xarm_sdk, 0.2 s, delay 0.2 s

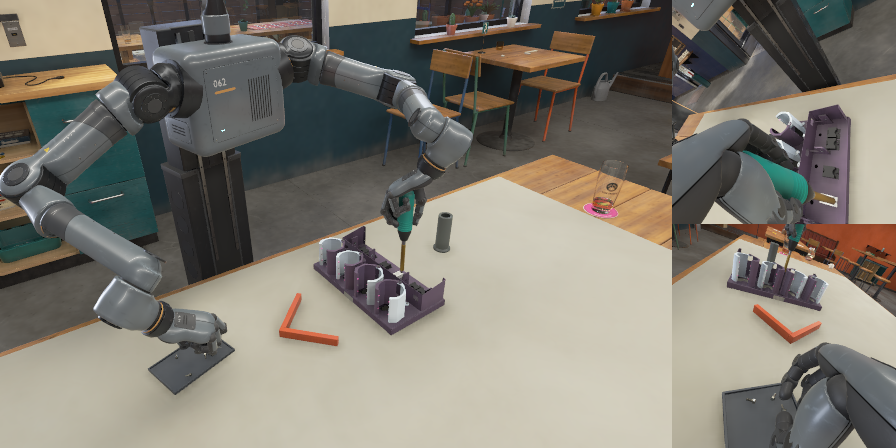R 376 -367 35, -23 15 -96, 62 79 -2, 4, tips 17 32 107, 25 61 109, 6 44 75, -13 41 66. L 543 117 181, 14 -2 -99, 86 50 11, 28, tips 17 -25 123, 26 -70 124, 6 -69 124, -14 -43 56. Base. Camera 1042 -695 731, -57 64 -51, 75 66 -1
right.set_servo_cartesian([376.3, -366.8, 35.3, -178.7, -15.9, 141.5])
right.set_gripper_position(31)
right.move_thumb(17.4, 32.1, 107.3)
right.move_index(25.2, 60.8, 108.7)
right.move_middle(5.6, 43.6, 74.8)
right.move_ring(-13.1, 40.6, 66.4)
left.set_servo_cartesian([543.0, 117.4, 180.9, 173.8, 5.0, 119.8])
left.set_gripper_position(247)
left.move_thumb(16.8, -25.5, 123.4)
left.move_index(25.7, -70.4, 124.5)
left.move_middle(5.6, -69.2, 123.9)
left.move_ring(-13.6, -42.8, 56.3)
base.move(0.0, 0.0, 0.0)

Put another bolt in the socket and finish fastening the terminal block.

right.set_servo_cartesian([376.0, -366.9, 35.5, -178.7, -16.0, 141.4])
right.set_gripper_position(29)
right.move_thumb(17.5, 32.0, 107.3)
right.move_index(25.7, 60.8, 108.7)
right.move_middle(5.6, 43.5, 75.1)
right.move_ring(-13.3, 40.9, 65.9)
left.set_servo_cartesian([542.8, 117.5, 179.1, 173.7, 5.1, 119.7])
left.set_gripper_position(110)
left.move_thumb(19.7, -52.4, 114.4)
left.move_index(26.6, -57.3, 121.3)
left.move_middle(4.6, -57.8, 119.8)
left.move_ring(-13.4, -42.1, 56.9)
